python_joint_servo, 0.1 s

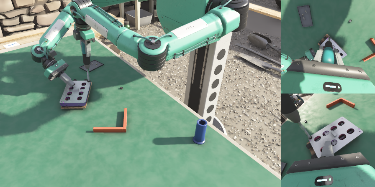R joints 80 32 -108 58 -29 77 -112, 644 -164 809, -39 70 -60, 87 49 1, 0. L joints 80 0 -75 82 79 -97 78, 557 -142 965, -1 -12 -99, 1 99 -12, 35. Torso joints 592. Base. Camera 975 886 1527, -46 -66 -59, -82 57 0
right.servo_j([1.398, 0.554, -1.892, 1.021, -0.513, 1.347, -1.951])
right.gripper.move(0.000)
left.servo_j([1.400, 0.007, -1.301, 1.427, 1.383, -1.689, 1.366])
left.gripper.move(0.035)
torso.move(0.592)
base.move(0.000, 0.000, 0.000)

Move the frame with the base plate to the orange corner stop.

right.servo_j([1.390, 0.548, -1.903, 1.018, -0.529, 1.331, -1.950])
left.servo_j([1.386, 0.030, -1.284, 1.449, 1.380, -1.658, 1.359])
left.gripper.move(0.024)
